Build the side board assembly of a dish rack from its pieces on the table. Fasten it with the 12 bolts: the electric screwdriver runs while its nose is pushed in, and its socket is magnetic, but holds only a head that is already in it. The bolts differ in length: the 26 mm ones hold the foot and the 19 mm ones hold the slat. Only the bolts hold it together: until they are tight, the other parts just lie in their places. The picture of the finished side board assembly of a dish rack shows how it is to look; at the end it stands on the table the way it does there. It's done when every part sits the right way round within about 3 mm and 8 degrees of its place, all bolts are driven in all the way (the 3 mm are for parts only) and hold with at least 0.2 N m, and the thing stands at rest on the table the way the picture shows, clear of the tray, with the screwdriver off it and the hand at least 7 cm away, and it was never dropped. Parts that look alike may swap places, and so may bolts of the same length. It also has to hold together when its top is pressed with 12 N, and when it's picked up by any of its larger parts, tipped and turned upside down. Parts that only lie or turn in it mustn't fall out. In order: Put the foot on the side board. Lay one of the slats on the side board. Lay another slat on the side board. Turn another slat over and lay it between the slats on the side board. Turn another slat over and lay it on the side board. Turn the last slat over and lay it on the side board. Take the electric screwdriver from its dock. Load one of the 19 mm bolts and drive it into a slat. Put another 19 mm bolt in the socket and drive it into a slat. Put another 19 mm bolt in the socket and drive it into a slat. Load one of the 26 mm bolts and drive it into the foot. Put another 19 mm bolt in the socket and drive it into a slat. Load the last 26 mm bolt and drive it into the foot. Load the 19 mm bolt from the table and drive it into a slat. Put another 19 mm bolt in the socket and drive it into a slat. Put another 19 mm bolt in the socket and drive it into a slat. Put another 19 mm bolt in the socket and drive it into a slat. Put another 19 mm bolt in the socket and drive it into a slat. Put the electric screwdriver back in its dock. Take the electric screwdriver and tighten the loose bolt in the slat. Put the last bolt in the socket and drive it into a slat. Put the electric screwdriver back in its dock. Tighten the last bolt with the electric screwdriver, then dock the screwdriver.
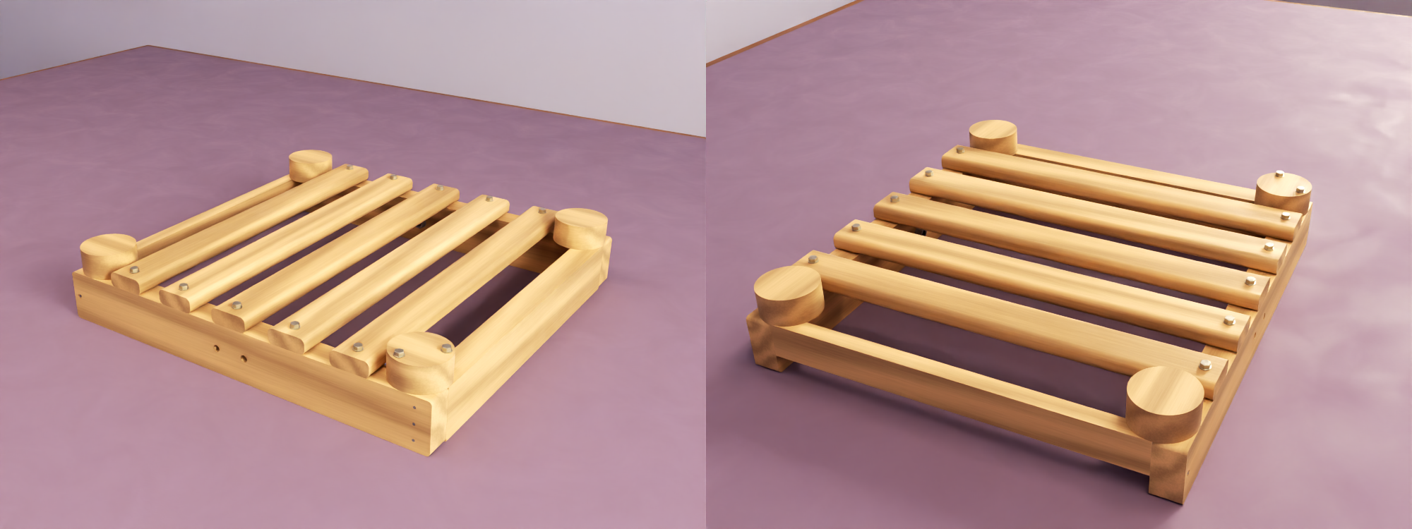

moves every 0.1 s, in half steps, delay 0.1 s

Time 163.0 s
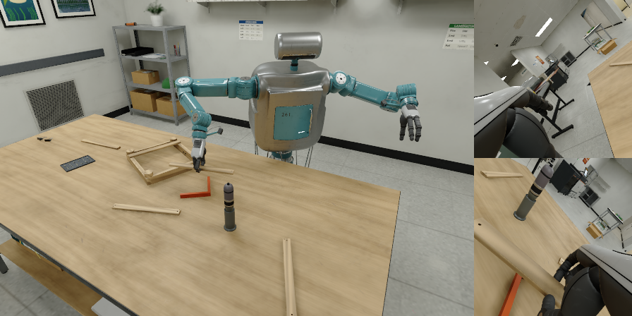C530 R455668522500600500481500402013t517528606i517566607m507545563e434601610 L666627507493591458517542589096t515512623i521394624m504394625e699625609

R419502562500470500500e515474572
R422500561500470500500
R423502567502470501500e517492554
R423502569501470503500
R425502571500470500500
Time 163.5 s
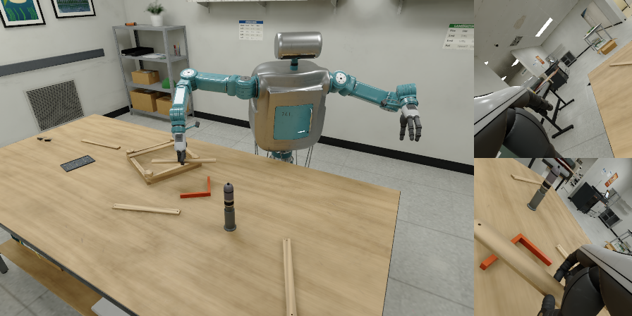C530 R434668539500600500507500400013t517528606i517566607m507545563e438596629 L666627507493591458517542589096t515512623i521394624m504394625e698625609

R427502574500468500500
R432502575500468500500
R435504577500468500500
R437506581500468500500
R439508582502470501500
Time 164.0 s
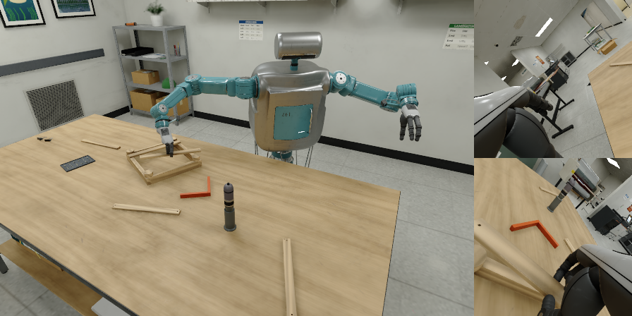C530 R415669559500600499535499406013t517528606i517566607m507545563e442605638 L666627507493591458517542589096t515512623i521394624m504394625e699625609

R440508578502470501500
R449514567502474501500
R459522555502478501500
R470528538502484501500
R483530522
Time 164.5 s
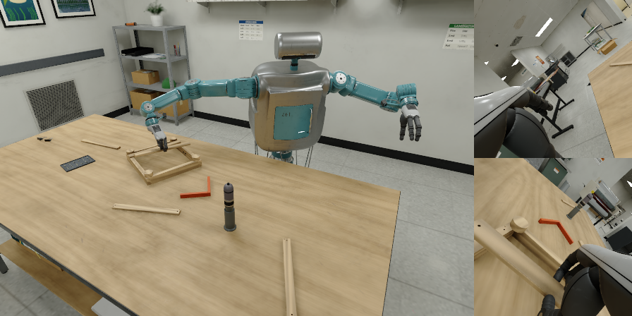C530 R402673578500600499555499417013t517528606i517566607m507545563e441610636 L666627507493591458517542589096t515512623i521394624m504394625e699625609

R492526509503496502500
R495518504
R497510501
hold
Rt501507498
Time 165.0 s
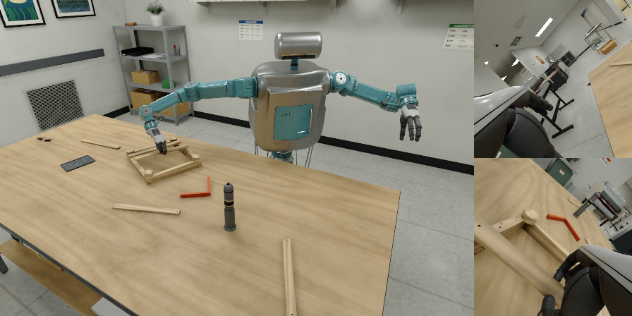C530 R400678580500600500558500418013t517528606i517566607m507545563e440613633 L666627507493591458517542589096t515512623i521394624m504394625e699625609

hold
hold
hold
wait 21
R499504502503500495500
R496510502505502492500
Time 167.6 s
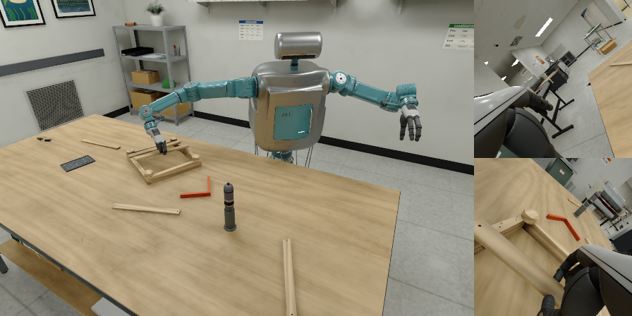C530 R400678580500600500558500418013t517528607i517566607m507545563e440613633 L666627507493591458517542589096t515512623i521394624m504394625e699625609

R497514501505502492500
R497516501
R500516500
R500512500
R500510500
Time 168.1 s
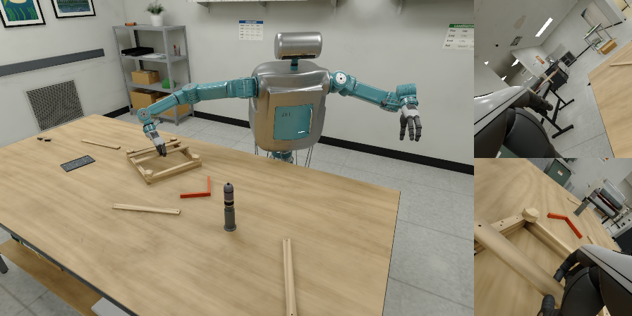C530 R400682580505600503557500418013t517528607i517566607m507545563e439614629 L666627507493591458517542589096t515512623i521394624m504394625e699625609

R500506500
R500506500
R499506502
hold
hold
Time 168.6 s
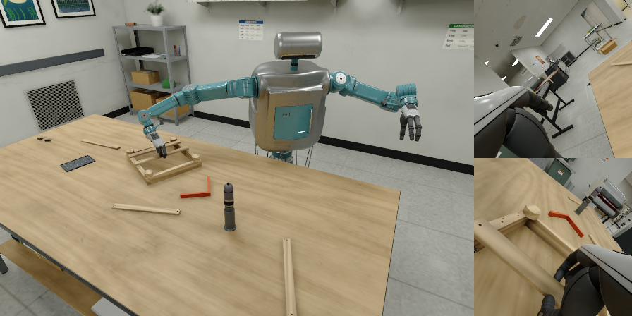C530 R400683580505600503557500418013t517528607i517566607m507545563e439615628 L666627507493591458517542589096t515512623i521394624m504394625e698625609

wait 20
R499502502
hold
R498502503
hold
hold
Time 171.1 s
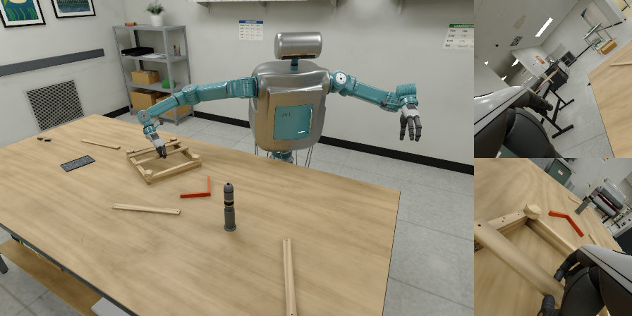C530 R399684580505600504557500418013t517528607i517566607m507545563e439615628 L666627507493591458517542589096t515512623i521394624m504394625e699625609

hold
R498500499t501507497
hold
R499500497
R502502497
hold
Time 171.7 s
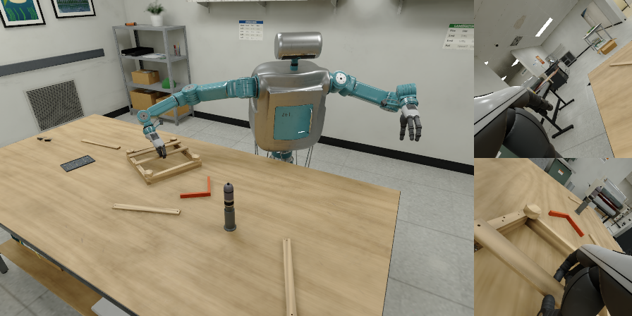C530 R399684580505600504557500418013t517528606i517566607m507545563e439615628 L666627507493591458517542589096t515512623i521394624m504394625e699625609

hold
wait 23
Rt500503499i500497499
Rt500499500i500500501
Ri500501500
Rt500498500i500502500
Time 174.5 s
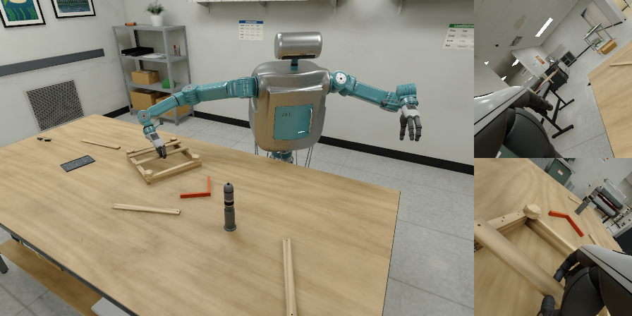C530 R399684580505600504557500418014t517527606i517567608m507545563e439615628 L666627507493591458517542589096t515512623i521394624m504394625e699625609

R498502499t500498500i500502499
Rt499496501i499503500
R500500500t498492500i499507500m500499505
Rt499493500m500498507
Rt500497499m500498508
Rm500500506
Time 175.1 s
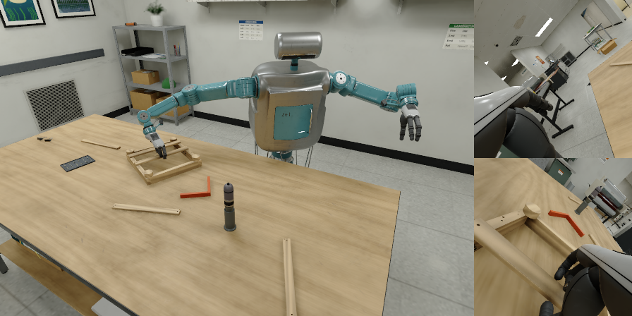C530 R399684580505600504557500418025t516519607i516574607m507544567e439616628 L666627507493591458517542589096t515512623i521394624m504394625e699625609

hold
Rm500501502
hold
R498498499m500500501
R498492499
R500484500
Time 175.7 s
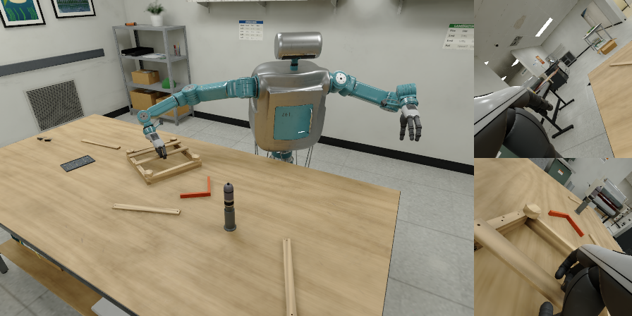C530 R399684580505600504557500418026t516518606i516575607m506544574e439615628 L666627507493591458517542589096t515512623i521394624m504394625e699625609

R502476501
R503468499i500501500
R509466494t500499500
R517466485
R529470474
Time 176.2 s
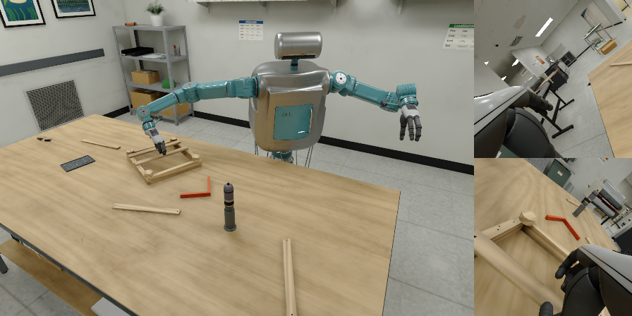C530 R400677579504600504557500418027t516518606i516576607m506544574e439612630 L666627507493591458517542589096t515512623i521394624m504394625e699625609

R542476465
R541484470
R530490479
R515496488
R506500494
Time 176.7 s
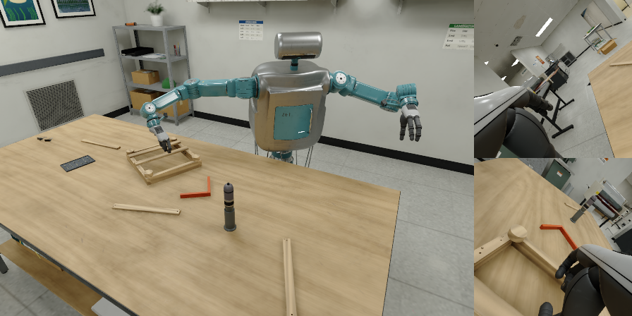C530 R409671572504600504557501418027t516518606i516576607m506544574e440609635 L666627507493591458517542589096t515512623i521394624m504394625e699625609

hold
R500500500
hold
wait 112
R500496500498504499500
R498488499497510498500
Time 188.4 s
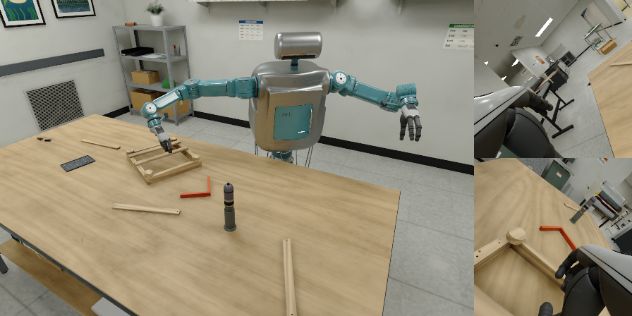C530 R409671572505600504557500418027t516518606i516576607m506544574e440609635 L666627507493591458517542589096t515512623i521394624m504394625e699625609

R496476499494520494500i500501500
R494464498490530489500
R495454497488540485500t500499500
R496442495487550484500
R496436495490552486500
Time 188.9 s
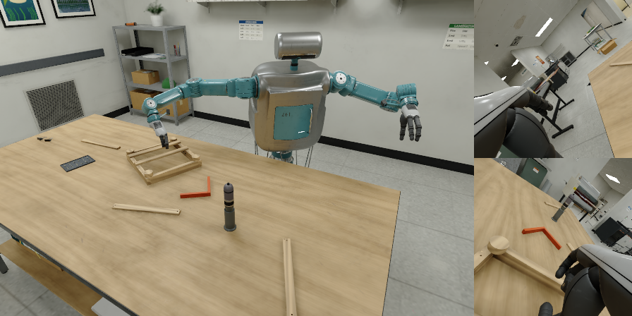C530 R409664571512599495537491408028t516517606i516577607m506544574e443609640 L666627507493591458517542589096t515512623i521394624m504394625e699625609

R495436492499550490500
R493438488513548494500
R489438483526546500500
R488440478534544503500
R487442472536544504500
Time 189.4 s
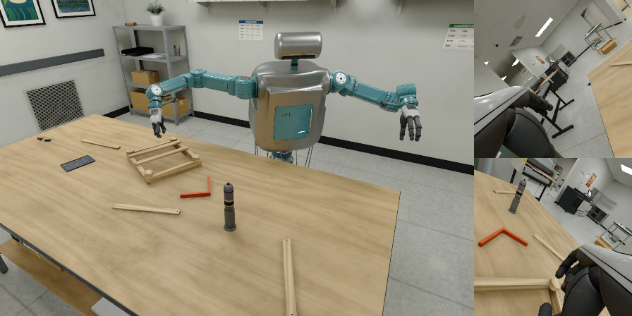C530 R407647568515599495492496400028t516517607i516577607m506544574e447596647 L666627507493591458517542589096t515512623i521394624m504394625e698625609

R486448470532548506500
R485454469528552509500
R484460466523554508500e506408437
R482466462516558508500
R477472461512560508500
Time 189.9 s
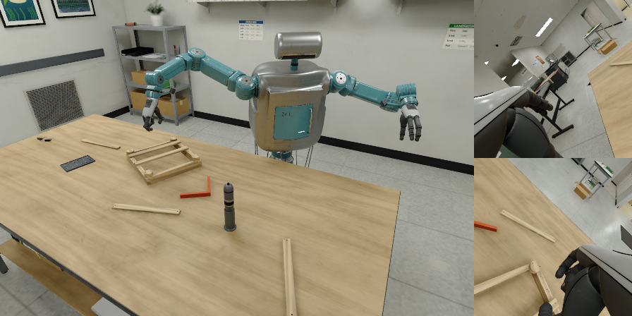C530 R403633561512598517449521417028t516517607i516577607m506544574e447569633 L666627507493591458517542589096t515512623i521394624m504394625e698625609

R475480462506560509500
R473486461503560509500
R473490461502560508500
R475492462499560509500
R477494461497560512500e512478424
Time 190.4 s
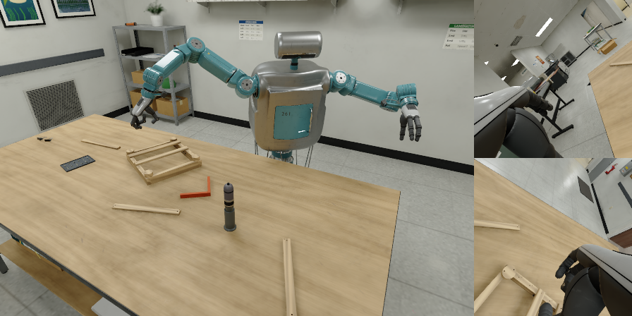C530 R396628550515598516412520457028t516517607i516577607m506544574e448557613 L666627507493591458517542589096t515512623i521394624m504394625e698625609

R479492462495560516500
R479490462493558517500
R480490465491554518500
R482490469491548518500
R488490475493538514500
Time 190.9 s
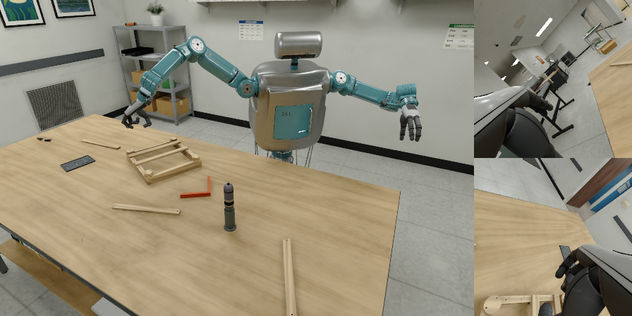C530 R390626540507600505401507508028t516517607i516577607m506544574e451554594 L666627507493591458517542589096t515512623i521394624m504394625e698625609

R494492484496524509500
R497496491497514505500
R498498496498506503500
hold
hold
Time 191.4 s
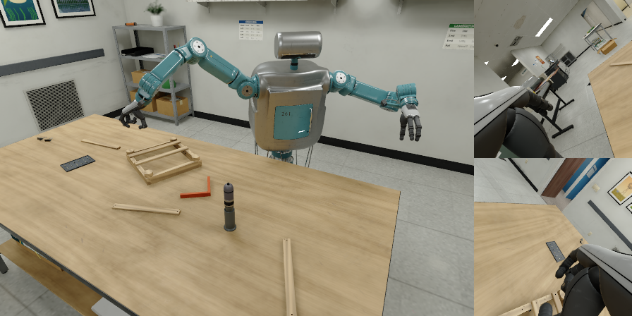C530 R388624536500600500404500529028t516517607i516577607m506544574e452554587 L666627507493591458517542589096t515512623i521394624m504394625e698625609

hold
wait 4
B503503501
B509511502
R503498499 B517520504
B525528507
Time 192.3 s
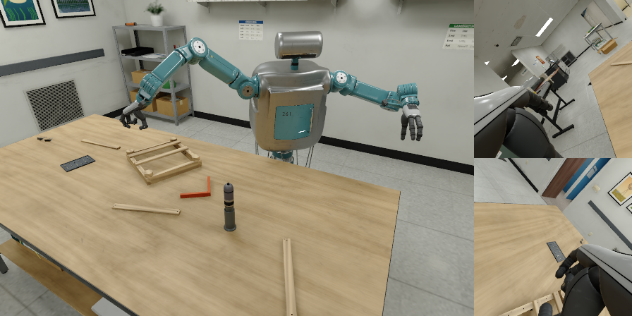C530 R390625534500600500404500528028t516517607i516577607m506544574e454554585 L668627506493591458517542589096t515512623i521394624m504394625e701625608

B531535509
B536541509
B539544510
B541547511
B541548511
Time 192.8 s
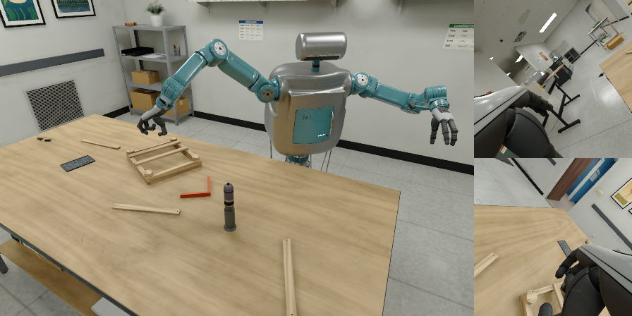C530 R417624514500600500403500525028t516517607i516577607m506544574e479554567 L696627495494591458514542589096t515512623i521394624m504394625e724625599

B540547511
B538543510
B535539509
B530534508
B523527507
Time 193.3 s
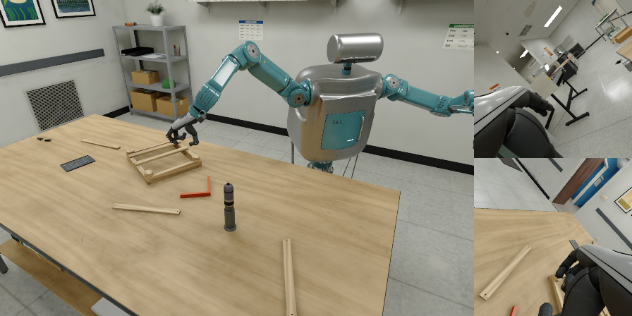C530 R450624491499600500402499521028t516517607i516577607m506544574e510554546 L730627483496591458511542590096t515512623i521394624m504394625e754625588

R499500502 B516519505
B509510502
B504504501
B507506502
B515514503
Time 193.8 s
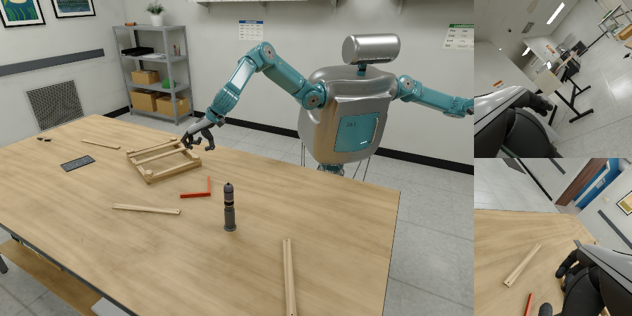C530 R463624482499600500402499520028t516517607i516577607m506544574e522554539 L743627479496591458509542590096t515512623i521394624m504394625e765625584

B524523505
B532530507
B538535509
B542539510
B545542510
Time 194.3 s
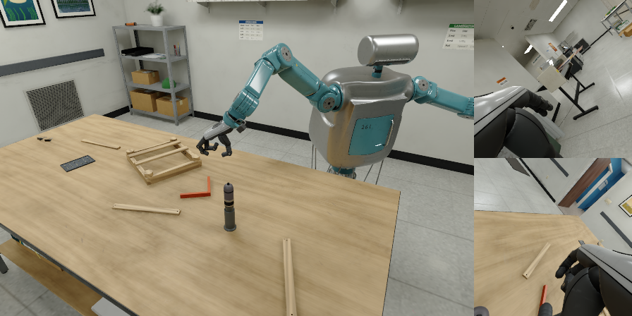C530 R482624468500600500402500518028t516517607i516577607m506544574e540554526 L762627472498591458507542590096t515512623i521394624m504394625e782625577

B546544510
B546543511
B544541510
B540537509
B534532508
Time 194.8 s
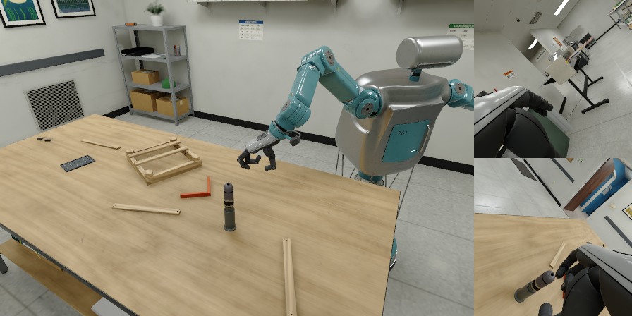C530 R517624444500600500401500514028t516517607i516577607m506544574e572554504 L796627458499591458503542591096t515512623i521394624m504394625e812625564

B528526507
B520520505
B512512503
hold
hold
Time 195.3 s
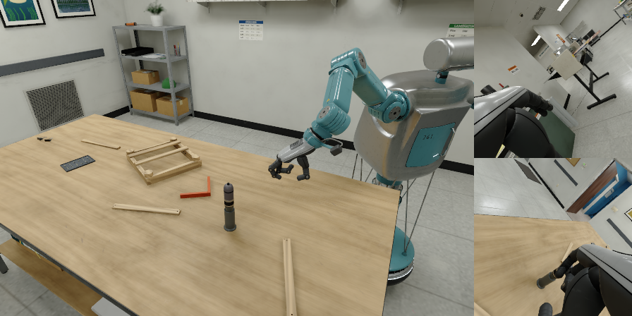C530 R537624431499600500401499511028t516517607i516577607m506544574e591554492 L816627452500591458501542591096t515512623i521394624m504394625e829625558

hold
hold
hold
hold
hold
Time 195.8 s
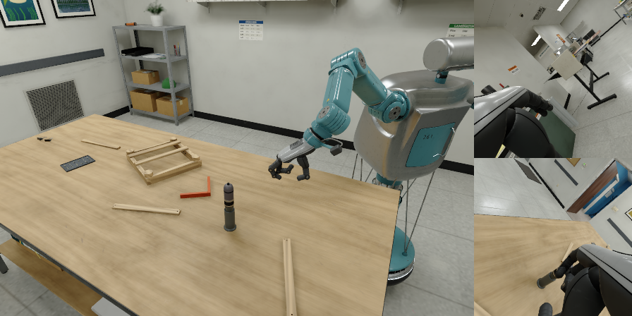C530 R537624431500600500401500511028t516517607i516577607m506544574e591554492 L816627452500591458501542591096t515512623i521394624m504394625e829625558

hold
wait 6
R500504500
R498516499
R498534499
R502554501
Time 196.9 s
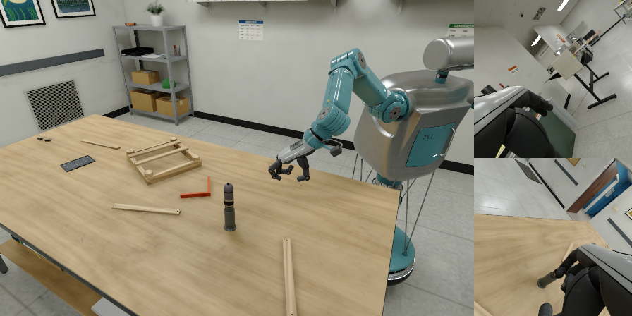C530 R537626431500600500401500511028t516517607i516577607m506544574e591554492 L816627452500591458501542591096t515512623i521394624m504394625e829625558

R504574501
R506592499
R507606497e489540469
R508610498
R507608500
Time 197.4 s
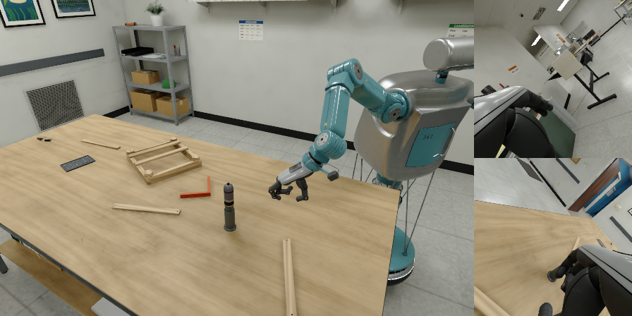C530 R538646431500600500401500511028t516517607i516577607m506544574e588562487 L816627452500591458501542591096t515512623i521394624m504394625e829625558

R504608501
R504606498498498499500e484566473
R503598495
R503586495
R501570498
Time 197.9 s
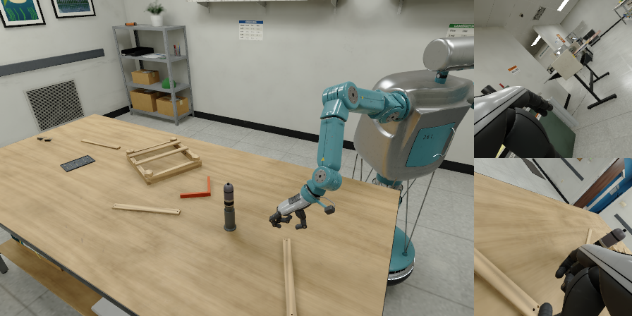C530 R539675430500600500401500511028t516517607i516577607m506544574e583579479 L816627452500591458501542591096t515512623i521394624m504394625e829625558

R500554500
R498534499
R497520501
hold
hold
